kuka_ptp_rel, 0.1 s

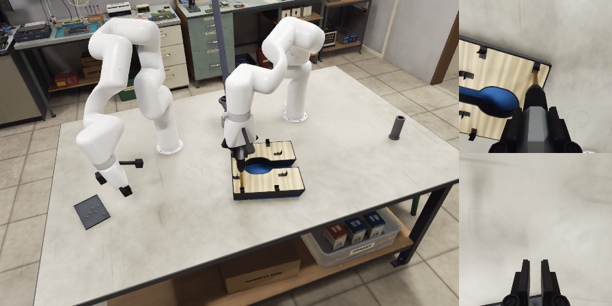R joints -118 -1 80 141 11 47 -143, 367 -539 91, -2 18 -98, 99 12 0, 12. L joints 31 31 22 76 -10 75 53, 479 -118 227, -2 0 -100, 0 -100 0, 29. Camera 1276 -384 923, -74 21 -64, 32 95 -6

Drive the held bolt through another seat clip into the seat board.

R: PTP_REL {A1 3.00, A2 3.88, A3 -4.66, A4 -2.14, A5 -6.72, A6 -0.53, A7 1.44}
L: PTP_REL {A1 -0.01, A2 -0.07, A3 0.00, A4 0.13, A5 0.00, A6 -0.06, A7 0.02}
L: GRIP(0.9)
